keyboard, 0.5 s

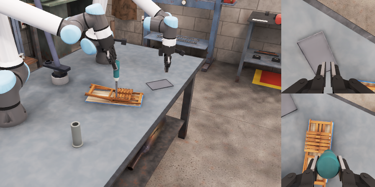R -113 534 1198, 31 95 1, -2 1 -100, 34. L 174 641 1397, -1 100 0, 4 0 -100, 8. Camera 772, 2 51 86, 100 -3 0

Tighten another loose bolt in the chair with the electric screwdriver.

R> d2 f4 x34
